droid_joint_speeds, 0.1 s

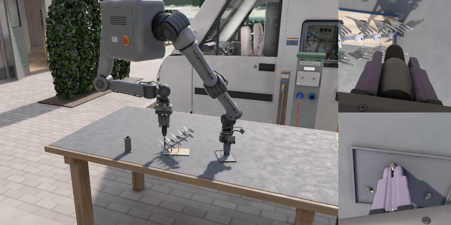R joints 28 20 -51 42 -44 -37 -84, 439 -254 15, 0 0 -100, -37 -93 0, 2. L joints -11 16 -56 109 24 -89 72, 208 32 174, -1 -1 -100, -62 79 0, 37. Torso joints 665. Base. Camera -932 -1284 820, 63 71 -31, 74 -67 -1

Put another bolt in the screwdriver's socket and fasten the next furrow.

[0.00, 0.00, 0.00, 0.00, 0.00, 0.00, 0.00, 1.00, 0.01, -0.03, 0.02, -0.03, -0.01, 0.01, -0.01, 1.00, 0.000, 0.000, 0.000, 0.00]
